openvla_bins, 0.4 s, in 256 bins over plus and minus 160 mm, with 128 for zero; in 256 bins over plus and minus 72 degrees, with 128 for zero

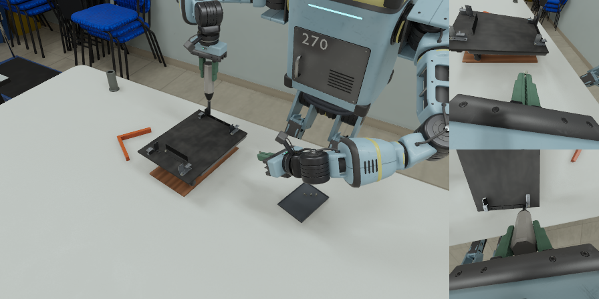R -54 -254 1118, -3 74 67, -88 -34 34, 33. L 115 22 990, -53 -11 84, 81 -38 45, 2. Base. Camera 826, 3 -74 -67

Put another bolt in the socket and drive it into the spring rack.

128 128 128 128 128 128 2 127 126 129 129 128 128 0 128 128 128
